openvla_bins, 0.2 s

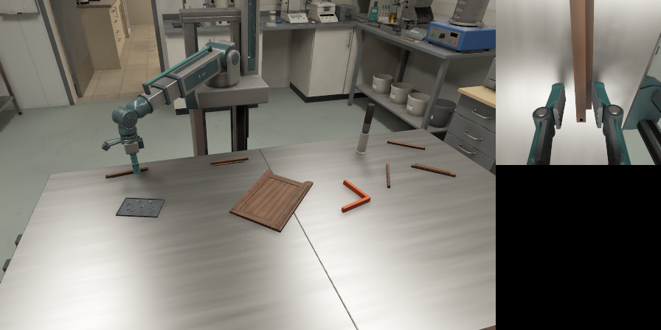R -463 11 1348, 0 84 55, -38 -51 77, 30. Base. Camera 773, 0 -84 -55

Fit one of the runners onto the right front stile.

127 130 130 128 128 128 80 128 128 128
